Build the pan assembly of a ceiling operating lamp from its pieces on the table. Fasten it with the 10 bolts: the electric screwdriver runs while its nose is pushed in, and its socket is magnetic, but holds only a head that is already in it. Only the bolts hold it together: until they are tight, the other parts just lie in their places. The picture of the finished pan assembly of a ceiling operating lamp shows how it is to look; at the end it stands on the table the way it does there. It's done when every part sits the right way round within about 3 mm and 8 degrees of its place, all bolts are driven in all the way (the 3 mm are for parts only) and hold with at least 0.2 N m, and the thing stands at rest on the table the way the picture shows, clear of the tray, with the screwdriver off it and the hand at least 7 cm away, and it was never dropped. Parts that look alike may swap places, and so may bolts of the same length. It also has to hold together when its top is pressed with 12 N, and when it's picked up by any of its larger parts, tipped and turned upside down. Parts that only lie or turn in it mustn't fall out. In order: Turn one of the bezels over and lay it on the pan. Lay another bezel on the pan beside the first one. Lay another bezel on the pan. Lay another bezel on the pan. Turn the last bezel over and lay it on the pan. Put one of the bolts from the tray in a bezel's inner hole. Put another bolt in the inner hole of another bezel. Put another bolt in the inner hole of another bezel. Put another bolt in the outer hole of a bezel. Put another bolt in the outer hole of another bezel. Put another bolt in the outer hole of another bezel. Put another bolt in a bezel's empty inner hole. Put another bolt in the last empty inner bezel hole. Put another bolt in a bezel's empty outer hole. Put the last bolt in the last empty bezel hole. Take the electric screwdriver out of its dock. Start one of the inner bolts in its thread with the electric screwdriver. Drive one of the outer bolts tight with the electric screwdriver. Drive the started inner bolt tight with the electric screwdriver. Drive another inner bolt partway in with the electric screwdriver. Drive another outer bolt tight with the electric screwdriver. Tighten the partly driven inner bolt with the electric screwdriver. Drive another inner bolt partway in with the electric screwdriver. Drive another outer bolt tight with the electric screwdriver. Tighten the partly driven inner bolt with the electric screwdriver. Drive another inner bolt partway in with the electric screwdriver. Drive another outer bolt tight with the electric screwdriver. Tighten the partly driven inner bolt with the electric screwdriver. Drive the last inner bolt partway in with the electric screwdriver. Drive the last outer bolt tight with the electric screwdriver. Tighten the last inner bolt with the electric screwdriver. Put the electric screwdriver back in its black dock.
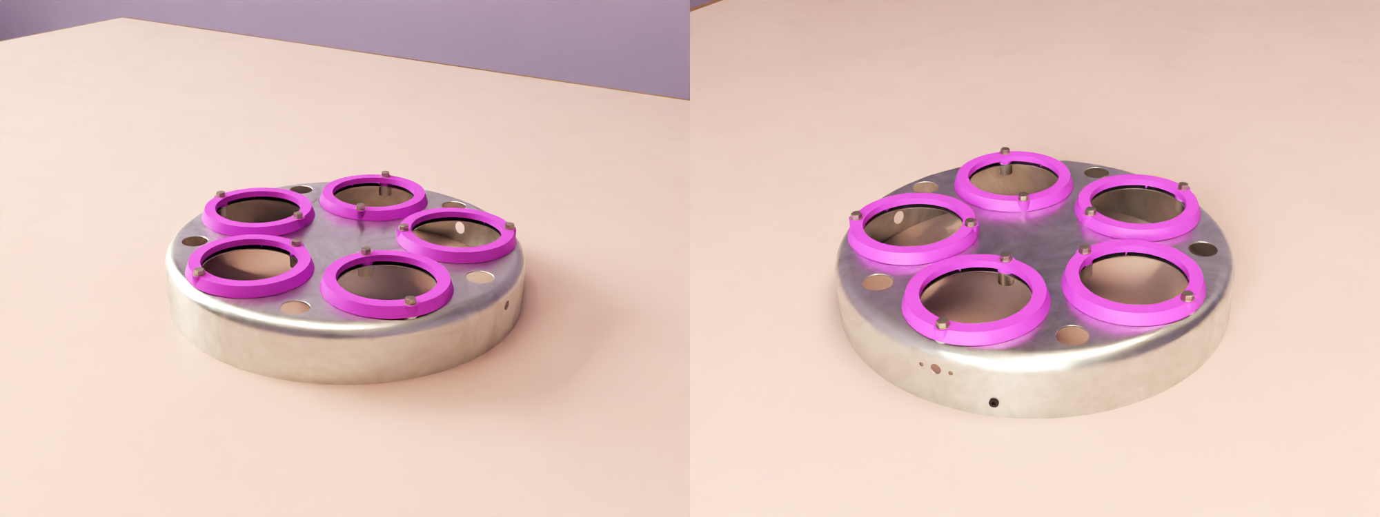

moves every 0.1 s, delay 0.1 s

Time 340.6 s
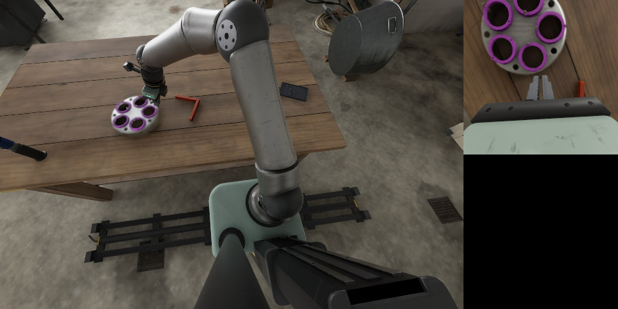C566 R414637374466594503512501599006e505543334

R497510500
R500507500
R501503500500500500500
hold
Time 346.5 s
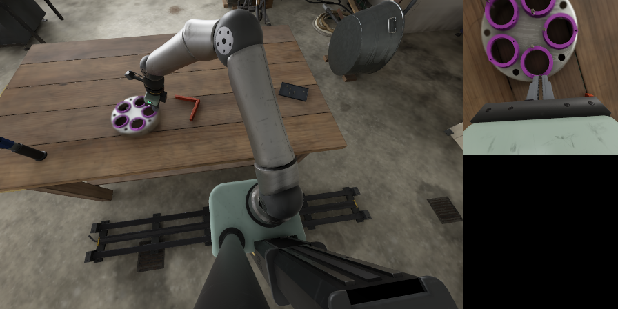C566 R411644373463593502507501600006e504547337

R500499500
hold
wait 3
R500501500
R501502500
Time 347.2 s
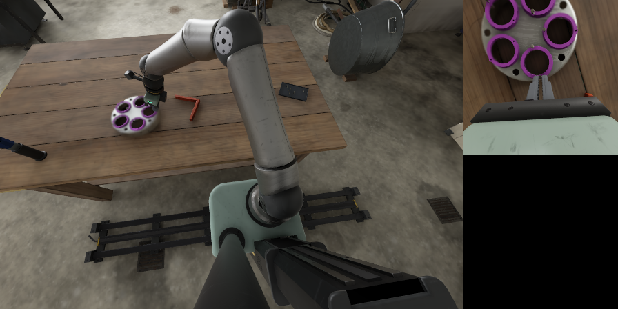C566 R411643373464593502507501600006e503547337

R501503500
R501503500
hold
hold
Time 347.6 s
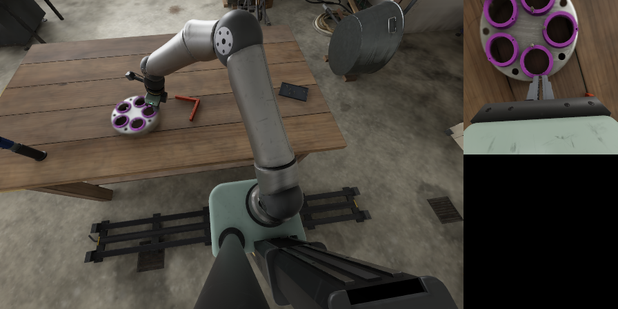C566 R412645373464593501507501600006e504547337

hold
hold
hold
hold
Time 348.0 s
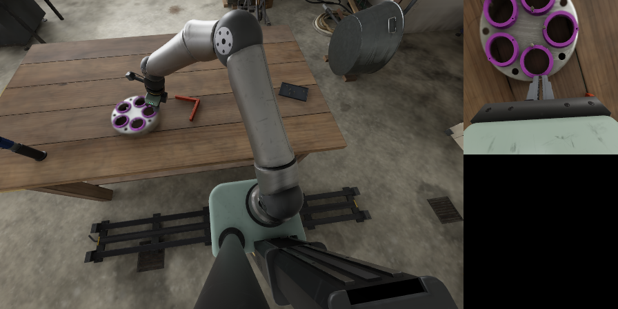C566 R412645373464593502507501600006e503547337

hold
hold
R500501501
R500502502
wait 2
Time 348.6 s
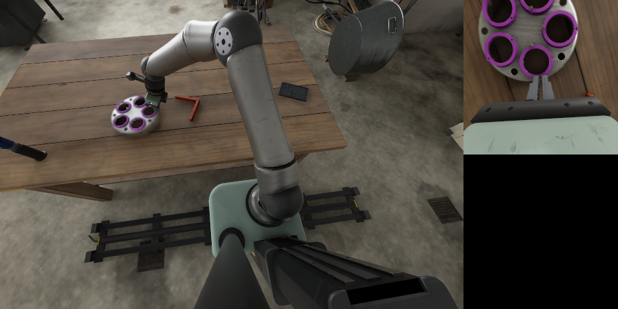C566 R412645373464593501507501600006e503547338

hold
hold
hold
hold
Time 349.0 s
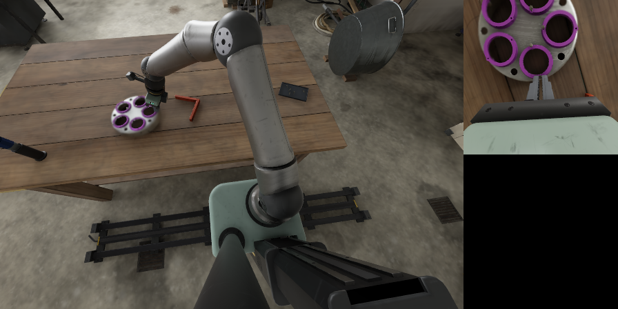C566 R412645373464593502507501600006e503547338

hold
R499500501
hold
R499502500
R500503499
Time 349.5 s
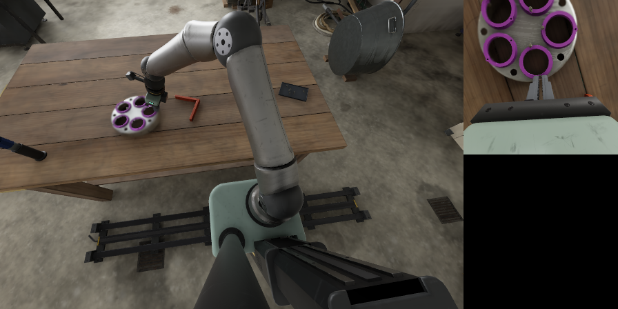C566 R411645374464593502507501600006e503548338

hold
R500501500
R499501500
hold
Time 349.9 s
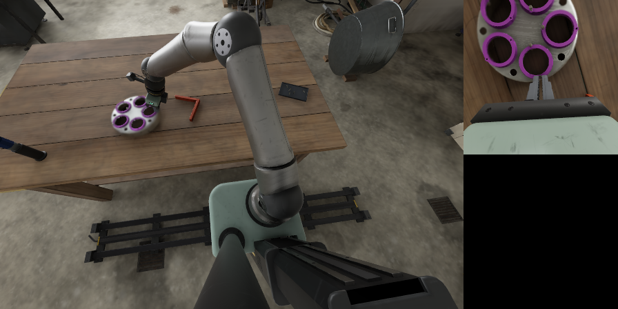C566 R411646373464593502507501600006e503548338

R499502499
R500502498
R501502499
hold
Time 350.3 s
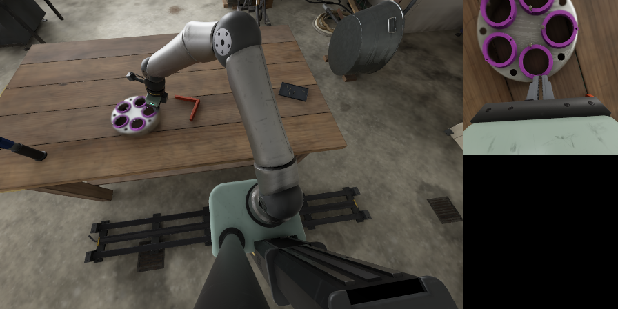C566 R411646373463593502507500600006e503548338

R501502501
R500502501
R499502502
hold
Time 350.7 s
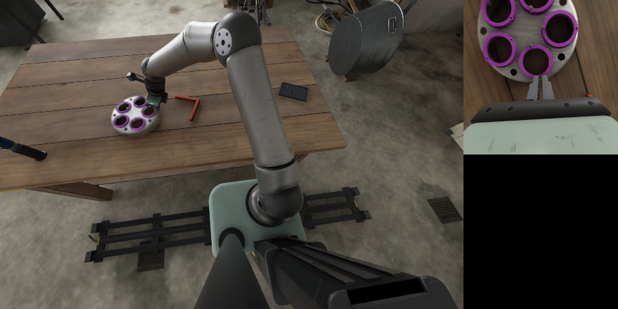C566 R411646374463593501507501600006e503548338

R499502501
hold
hold
R500501500
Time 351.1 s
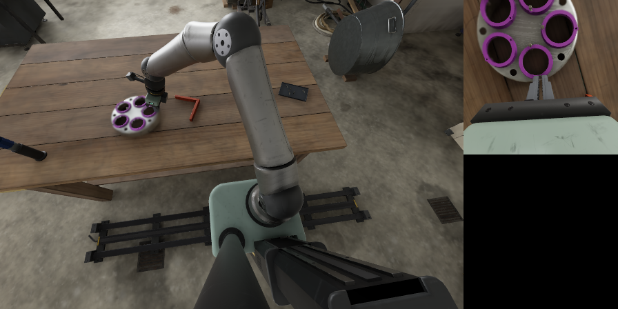C566 R411646374464593501507501600006e503548338

hold
hold
hold
hold
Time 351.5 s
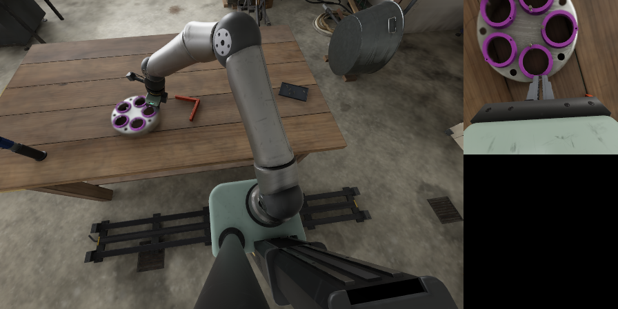C566 R411646374463593502507501600006e503548338

hold
R500501500500500500514
R500501500500500500504
hold
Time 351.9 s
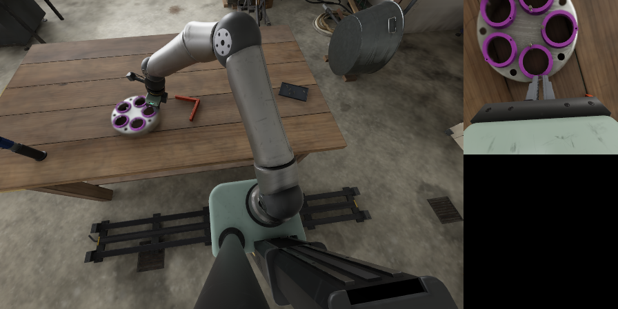C566 R411646374463593502507501600015e503548338

hold
hold
hold
hold
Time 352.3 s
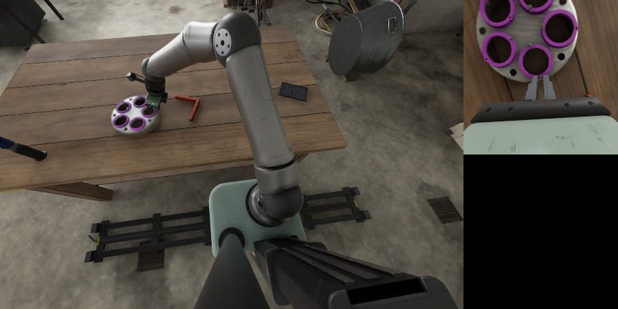C566 R411646374463593502507501600010e503548338

hold
hold
hold
hold
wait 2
